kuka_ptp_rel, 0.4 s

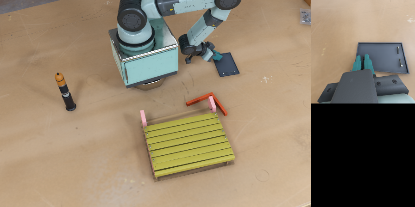R joints -68 72 10 140 -11 -78 -19, 28 362 22, -4 76 -64, 100 6 0, 12. Camera 1105 -281 1219, -60 17 -78, 33 94 -5

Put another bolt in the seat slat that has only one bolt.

GRIP(9.0)
